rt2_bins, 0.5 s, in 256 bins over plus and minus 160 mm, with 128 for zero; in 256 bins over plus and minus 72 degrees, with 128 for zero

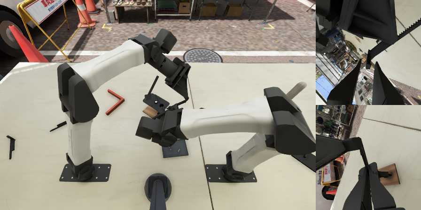R 281 -74 173, 89 -8 -44, -40 -57 -72, 3. L 293 -100 226, -25 -80 -54, 81 14 -57, 27. Camera -85 0 639, 62 0 -78, 0 -100 0

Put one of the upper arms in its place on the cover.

0 128 128 128 128 128 128 255 128 126 127 128 128 128 206
